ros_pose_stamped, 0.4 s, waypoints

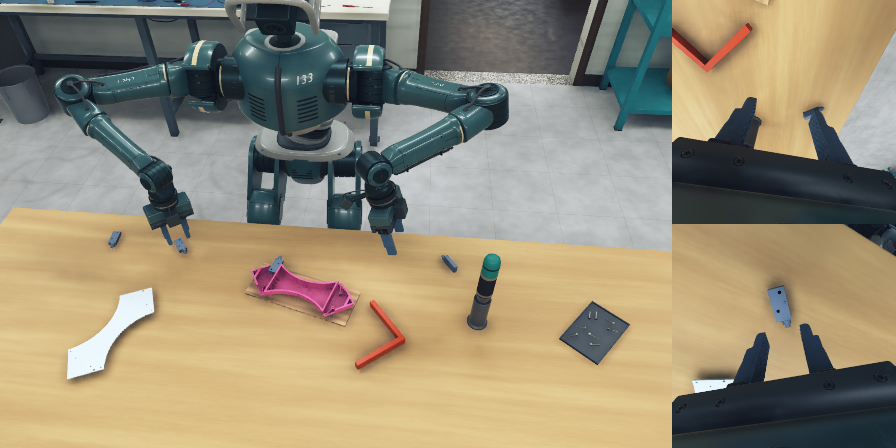R 346 -270 63, 1 1 -100, -60 80 0, 38. L 400 304 172, 4 25 -97, -98 17 1, 63. Base. Camera 1278 315 1123, -69 -12 -72, -13 99 -4
right_pose: {position: {x: 0.3458, y: -0.2703, z: 0.0628}, orientation: {x: -0.315, y: 0.949, z: 0.004, w: 0.006}}
right_gripper: {position: 0.0379}
left_pose: {position: {x: 0.4001, y: 0.3043, z: 0.1719}, orientation: {x: -0.637, y: 0.760, z: 0.086, w: 0.097}}
left_gripper: {position: 0.0634}
base: {forward: 0.0000, left: 0.0000, turn_left: 0.000}

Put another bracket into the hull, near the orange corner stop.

right_pose: {position: {x: 0.3452, y: -0.2720, z: 0.0240}, orientation: {x: -0.319, y: 0.948, z: 0.008, w: 0.008}}
left_gripper: {position: 0.0636}
